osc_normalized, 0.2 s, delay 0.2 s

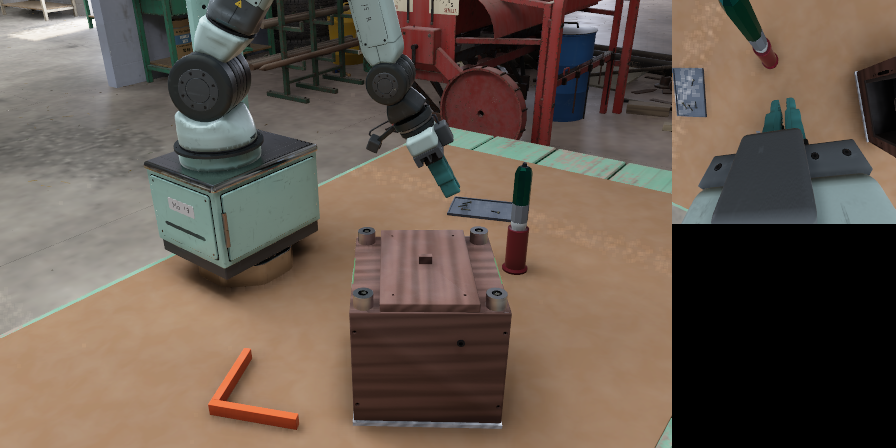R 349 205 184, 40 25 -88, 53 -85 0, 9. Camera 890 -694 634, -61 66 -45, 75 66 -4

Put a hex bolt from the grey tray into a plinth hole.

[-0.119, 0.238, -0.097, 0.054, -0.092, -0.012, 0.80]
